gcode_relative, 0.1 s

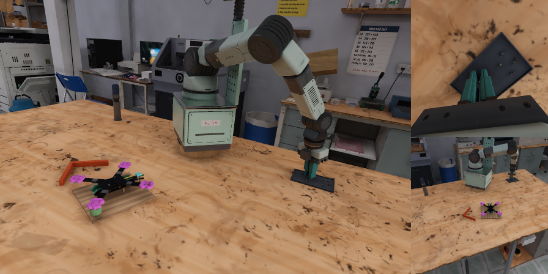R -359 311 779, -17 -3 -98, -18 98 0, 10. Camera 286 953 1220, -29 -88 -37, -96 29 7

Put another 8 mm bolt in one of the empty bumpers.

G91 G1 X-0.3 Y-0.4 Z-1.0
